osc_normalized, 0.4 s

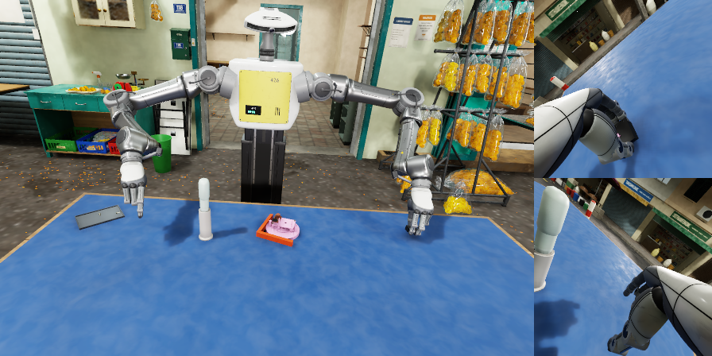R 605 -360 125, 20 7 -98, 92 34 21, 53, tips 11 4 134, 16 99 136, 6 47 80, -11 43 71. L 493 567 34, 4 0 -100, -99 12 -4, 29, tips 15 -28 134, 26 -73 136, 7 -73 135, -11 -46 62. Base. Camera 1391 39 628, -90 -1 -43, -3 100 5

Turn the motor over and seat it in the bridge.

[0.000, 0.000, 0.000, 0.000, 0.000, 0.000, -0.02, 0.000, 0.000, 0.000, 0.000, 0.000, 0.000, 0.000, 0.000, 0.000, 0.000, 0.000, 0.000, 0.000, 0.000, 0.000, 0.000, 0.000, 0.000, 0.72, 0.000, 0.000, 0.000, 0.000, 0.000, 0.000, -0.002, -0.007, 0.006, 0.000, 0.000, 0.000, 0.000, 0.000, 0.000]
